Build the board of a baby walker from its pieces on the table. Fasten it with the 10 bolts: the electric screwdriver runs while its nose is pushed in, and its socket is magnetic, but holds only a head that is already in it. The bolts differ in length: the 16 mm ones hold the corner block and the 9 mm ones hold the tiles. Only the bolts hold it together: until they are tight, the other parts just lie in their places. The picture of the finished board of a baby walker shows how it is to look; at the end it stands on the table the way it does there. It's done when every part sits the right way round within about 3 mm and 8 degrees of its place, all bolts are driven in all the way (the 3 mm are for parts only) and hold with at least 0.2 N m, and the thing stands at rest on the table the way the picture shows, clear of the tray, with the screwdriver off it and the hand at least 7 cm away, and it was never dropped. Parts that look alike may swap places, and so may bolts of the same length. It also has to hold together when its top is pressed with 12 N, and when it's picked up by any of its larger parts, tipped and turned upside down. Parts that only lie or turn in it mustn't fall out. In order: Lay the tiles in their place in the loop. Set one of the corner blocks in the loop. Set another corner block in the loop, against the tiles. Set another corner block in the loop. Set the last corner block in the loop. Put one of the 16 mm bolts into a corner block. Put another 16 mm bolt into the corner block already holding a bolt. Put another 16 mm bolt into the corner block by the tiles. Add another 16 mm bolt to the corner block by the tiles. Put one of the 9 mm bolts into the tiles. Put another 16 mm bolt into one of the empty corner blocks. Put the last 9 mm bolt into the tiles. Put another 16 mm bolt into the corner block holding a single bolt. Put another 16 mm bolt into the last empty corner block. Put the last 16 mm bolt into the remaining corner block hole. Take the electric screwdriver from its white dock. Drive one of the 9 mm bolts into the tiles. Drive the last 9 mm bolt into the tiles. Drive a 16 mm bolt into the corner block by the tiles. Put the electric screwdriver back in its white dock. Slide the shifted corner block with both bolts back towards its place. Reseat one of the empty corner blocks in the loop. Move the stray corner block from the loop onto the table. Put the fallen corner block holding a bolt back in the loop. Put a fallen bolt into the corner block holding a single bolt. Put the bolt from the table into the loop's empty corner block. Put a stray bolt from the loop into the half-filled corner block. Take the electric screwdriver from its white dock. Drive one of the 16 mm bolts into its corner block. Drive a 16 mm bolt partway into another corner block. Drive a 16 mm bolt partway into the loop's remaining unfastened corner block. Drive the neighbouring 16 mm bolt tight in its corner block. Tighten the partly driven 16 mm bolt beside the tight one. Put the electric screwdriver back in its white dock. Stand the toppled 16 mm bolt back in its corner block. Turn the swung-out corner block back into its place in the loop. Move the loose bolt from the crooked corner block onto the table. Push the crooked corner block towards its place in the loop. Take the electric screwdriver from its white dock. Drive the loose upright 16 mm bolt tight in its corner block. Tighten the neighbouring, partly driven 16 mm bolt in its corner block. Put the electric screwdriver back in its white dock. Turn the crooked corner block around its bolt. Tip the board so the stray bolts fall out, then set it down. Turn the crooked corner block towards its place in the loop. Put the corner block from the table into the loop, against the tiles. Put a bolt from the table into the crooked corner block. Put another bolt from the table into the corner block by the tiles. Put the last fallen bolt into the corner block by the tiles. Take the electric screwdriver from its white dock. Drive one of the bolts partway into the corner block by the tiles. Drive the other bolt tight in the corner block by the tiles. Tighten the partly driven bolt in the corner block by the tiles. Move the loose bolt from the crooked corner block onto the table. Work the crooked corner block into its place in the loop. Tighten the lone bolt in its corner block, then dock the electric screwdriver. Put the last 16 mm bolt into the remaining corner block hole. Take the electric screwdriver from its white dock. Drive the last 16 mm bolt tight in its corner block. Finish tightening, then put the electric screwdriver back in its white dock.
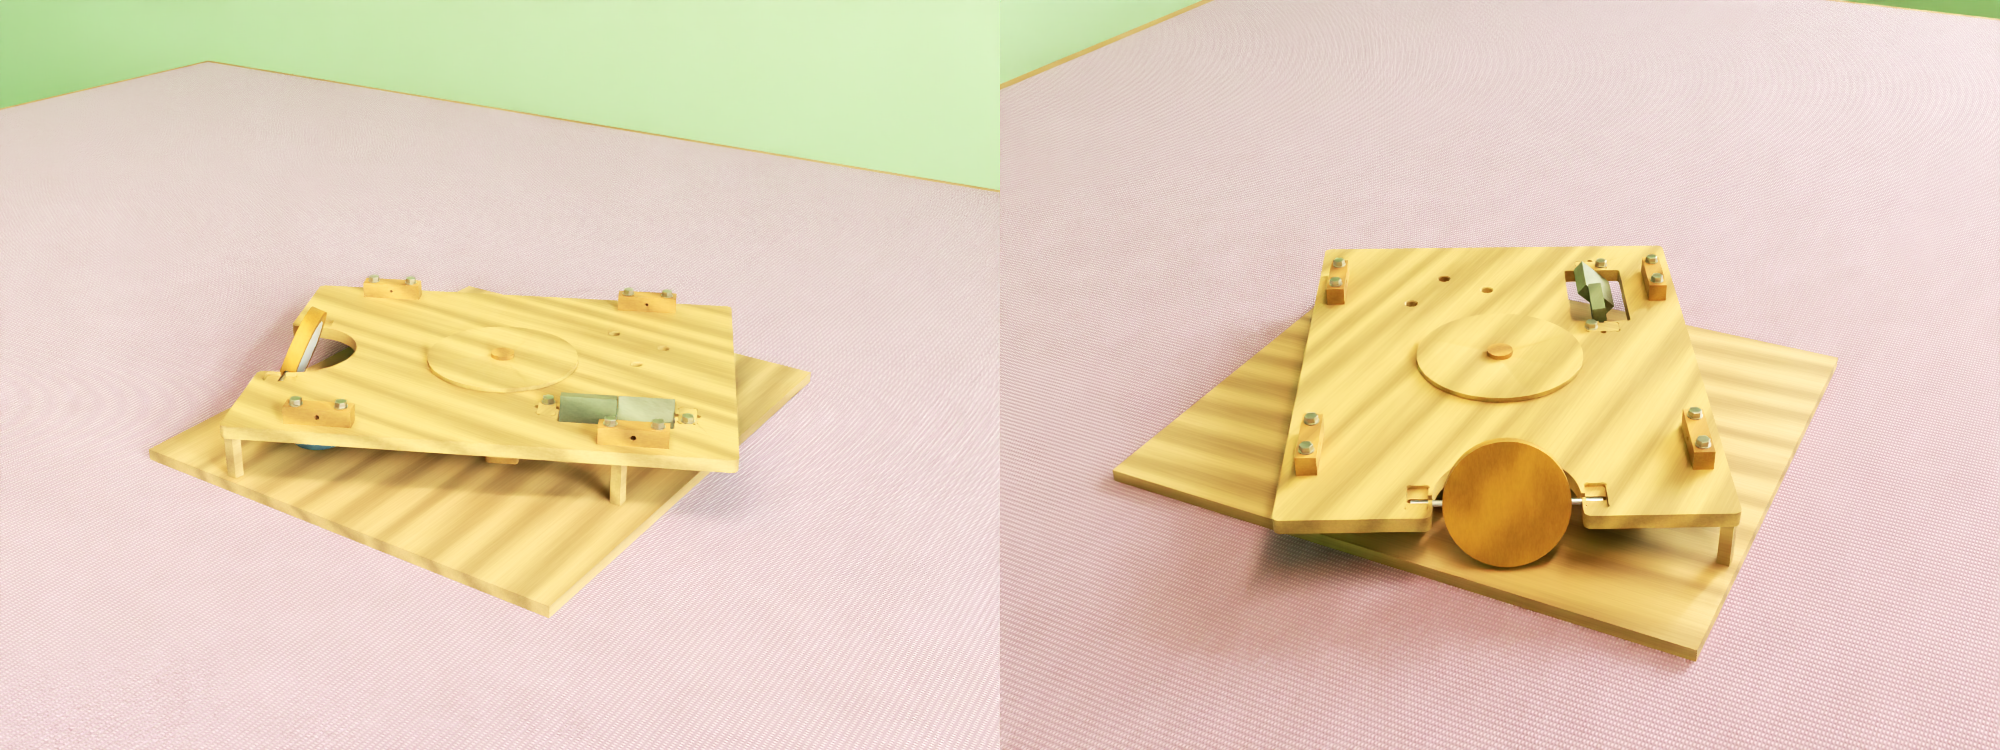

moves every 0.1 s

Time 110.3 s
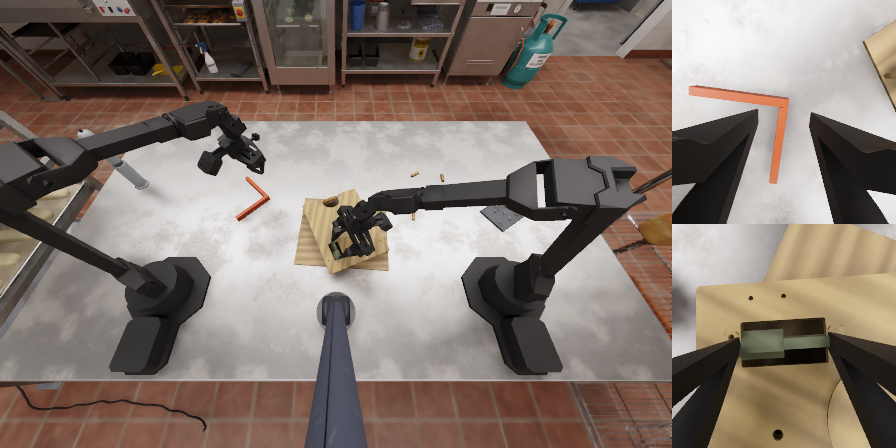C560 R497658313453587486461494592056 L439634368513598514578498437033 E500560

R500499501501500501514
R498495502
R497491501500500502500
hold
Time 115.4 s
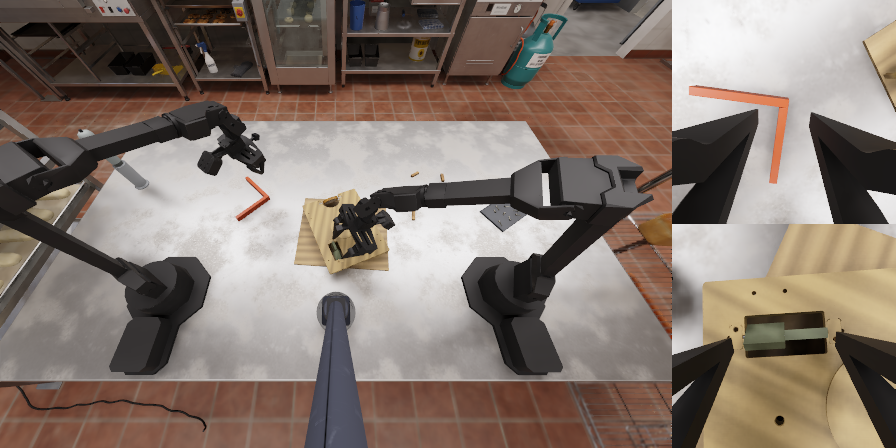C560 R499656313454587485461495592066 L439634368513598514578498437033 E500560

R506457514502503503500
R516458523502506502500
R528466533503509499482
R539479541503511497500
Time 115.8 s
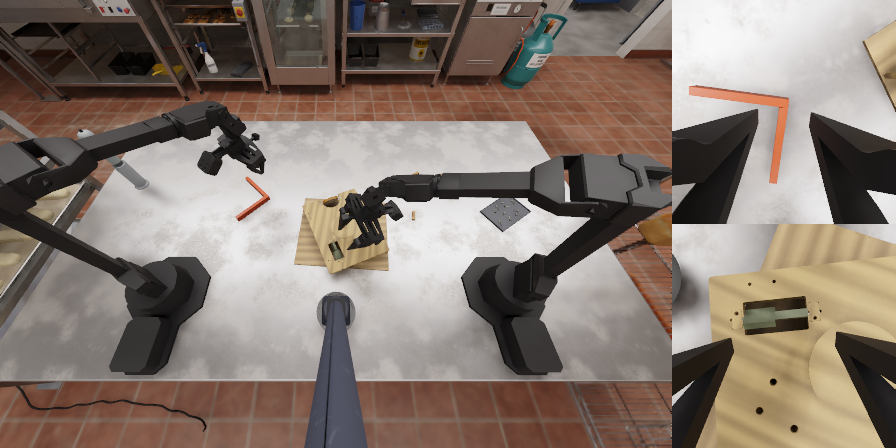C560 R504648318454588487465495594065 L439634368513598514578498437033 E500560

R547490545503512494500
R550494544503513494500
R551494541503513494500
R553494538503513494500
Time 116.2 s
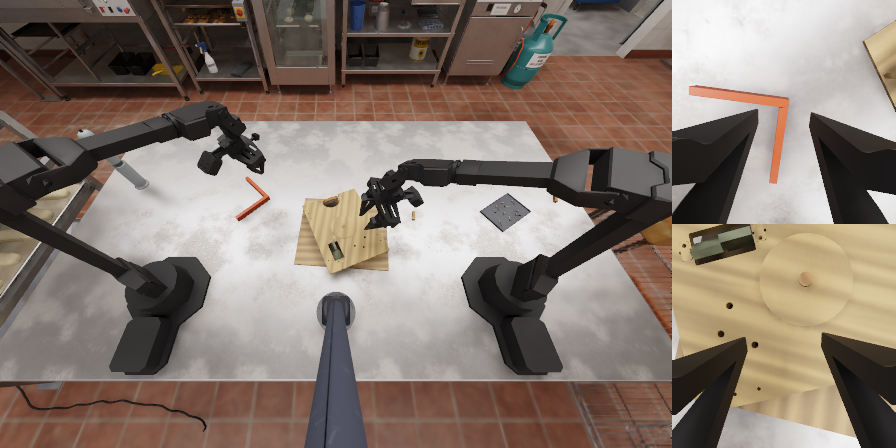C560 R519648332461592495479496598048 L439634368513598514578498437033 E500560

R554495535503513494500
R556497532503514493500
R558498528502514493500
R560499523502514493500
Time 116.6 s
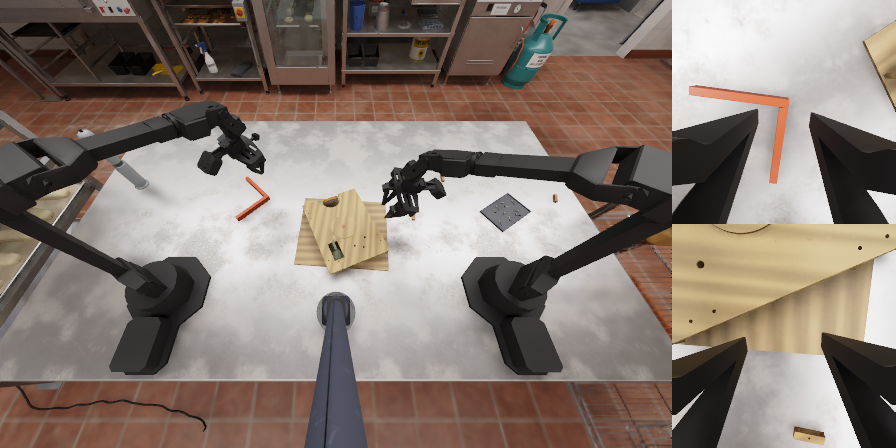C560 R537650343470595502493496600048 L439634368513598514578498437033 E500560

R562499520502514493500
R561501518502514493500
R559504516502514493500
R549510512501511494500
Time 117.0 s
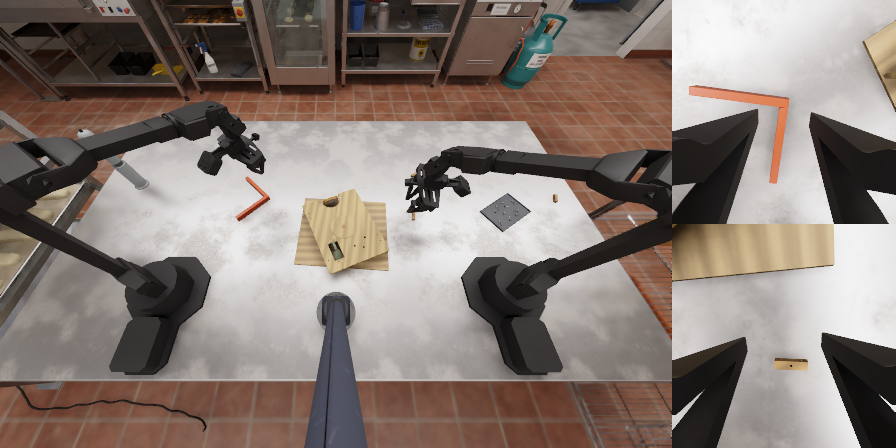C560 R557652349479598506509496600048 L439634368513598514578498437033 E500560

R536515507501508495500
R521516504501505497500
R509515502501502499500
R503512500
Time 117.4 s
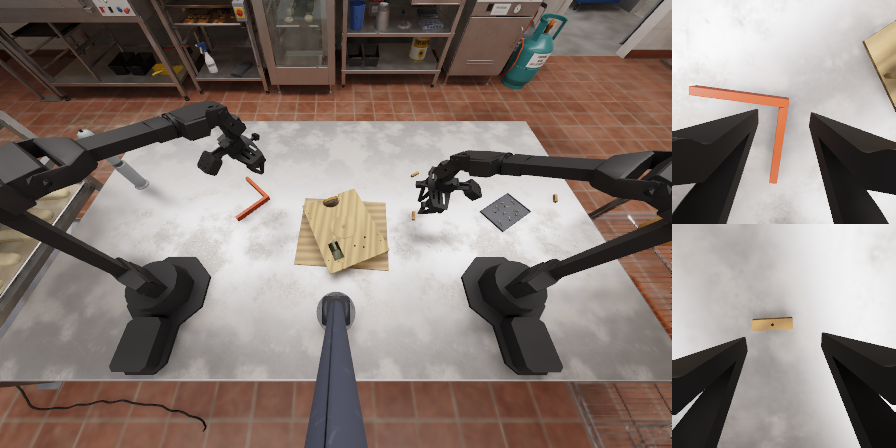C560 R566658351485599507516495599048 L439634368513598514578498437033 E500560

hold
hold
hold
hold
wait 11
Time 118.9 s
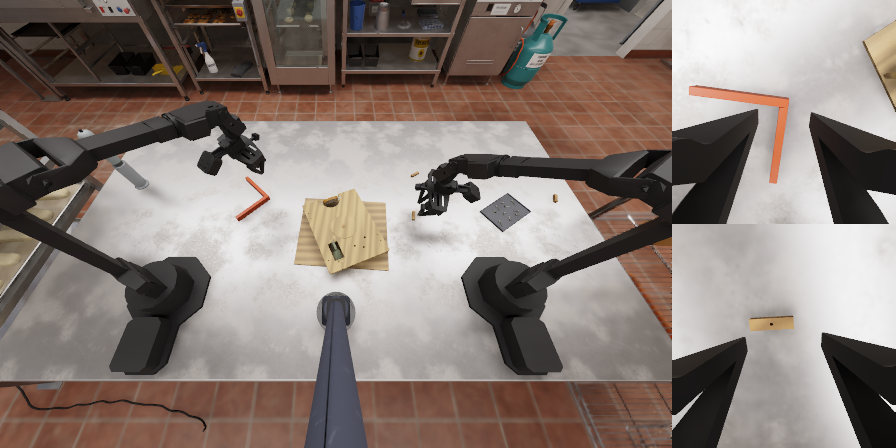C560 R566660350485599507516495599048 L439634368513598514578498437033 E500560

hold
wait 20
R498499502500500500503
R495499502500500498500
R491501501500500496497
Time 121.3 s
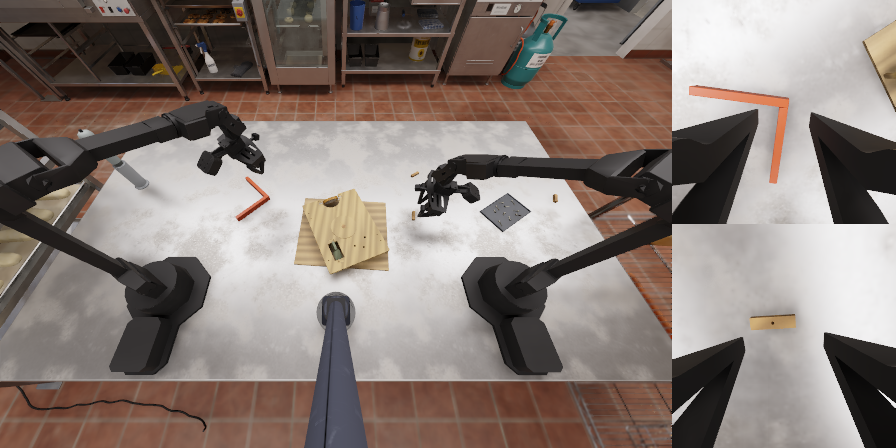C560 R566660350486599506516496599050 L439634368513598514578498437033 E500560

R487503500500500493500
R486507500500499492500
R487511500500499493500
R491512501500499495500
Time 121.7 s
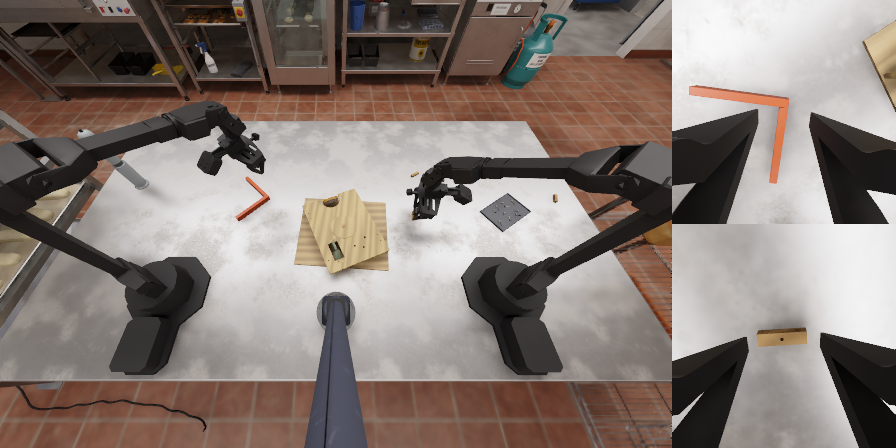C560 R563664349495600504516497599046 L439634368513598514578498437033 E500560

R495512501500499497500
R498508502
R498504503
hold
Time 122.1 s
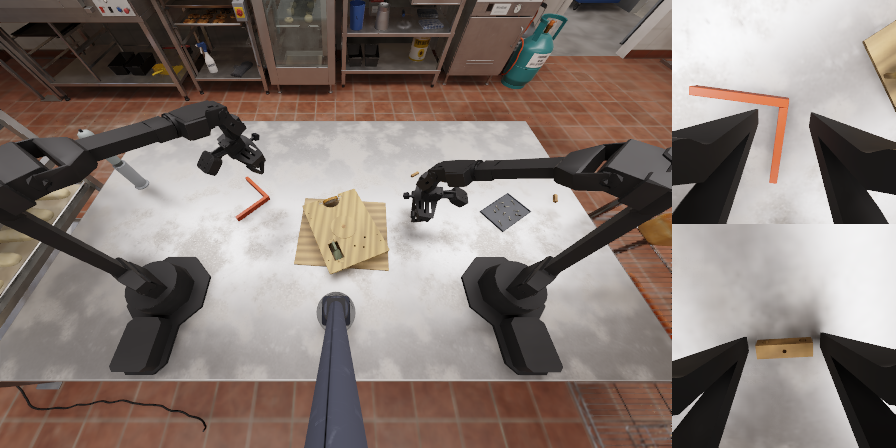C560 R563667348497600504515497599046 L439634368513598514578498437033 E500560

R499499501501500500500
R499499501501500500460
R499499500500500500460
R499499500500500500460
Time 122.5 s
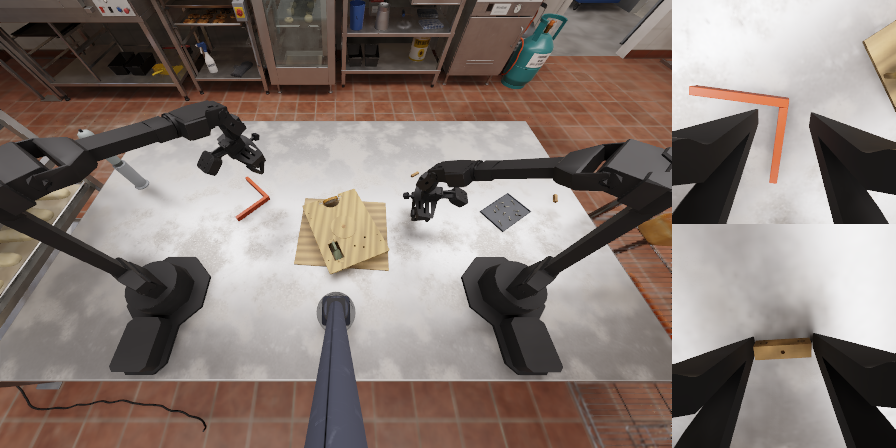C560 R563667349497600504515496599033 L439634368513598514578498437033 E500560

R499499500500500500463
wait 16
R498491502501500501500 L503492502502498498500
R497481505502500502500 L506492503501496497500
R495470507503497501500 L510492504499493496500
